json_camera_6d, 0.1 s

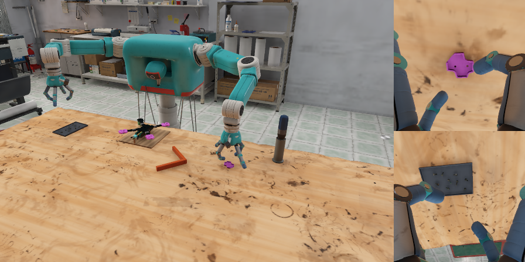R -659 -149 1344, 0 89 45, -98 8 -17, 51, tips 0 -33 113, 96 0 108, 0 32 113, -92 0 112. L 134 110 1135, 0 90 44, -86 22 -45, 48, tips 0 31 111, 93 0 111, 0 -31 111, -96 0 108. Base. Camera 635, 0 -90 -44
{"right": {"position": [-0.659, -0.149, 1.344], "rotation": [0.192, 0.440, -0.877, -0.981, 0.084, -0.172], "gripper": 0.051, "thumb": [0.000, -0.033, 0.113], "index": [0.096, 0.000, 0.108], "middle": [0.000, 0.032, 0.113], "ring": [-0.092, 0.000, 0.112]}, "left": {"position": [0.134, 0.110, 1.135], "rotation": [0.503, 0.377, -0.778, -0.864, 0.219, -0.453], "gripper": 0.048, "thumb": [0.000, 0.031, 0.111], "index": [0.093, 0.000, 0.111], "middle": [0.000, -0.031, 0.111], "ring": [-0.096, 0.000, 0.108]}, "base": [0.000, 0.000, 0.000]}

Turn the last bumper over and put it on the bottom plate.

{"right": {"position": [-0.659, -0.149, 1.343], "rotation": [0.192, 0.440, -0.877, -0.981, 0.084, -0.172], "gripper": 0.051, "thumb": [0.000, -0.033, 0.113], "index": [0.095, 0.000, 0.109], "middle": [0.000, 0.032, 0.113], "ring": [-0.096, 0.000, 0.108]}, "left": {"position": [0.134, 0.111, 1.135], "rotation": [0.507, 0.376, -0.776, -0.862, 0.220, -0.456], "gripper": 0.048, "thumb": [0.000, 0.031, 0.111], "index": [0.097, 0.000, 0.107], "middle": [0.000, -0.031, 0.111], "ring": [-0.097, 0.000, 0.108]}, "base": [0.000, 0.000, 0.000]}
